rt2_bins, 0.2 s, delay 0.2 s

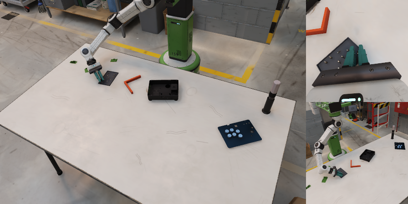R 744 -235 790, 34 68 -64, 89 -45 0, 14. Base. Camera 1633 825 1897, -56 -40 -73, -49 86 -9

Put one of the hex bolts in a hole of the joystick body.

0 128 128 128 128 128 128 223 128 128 128
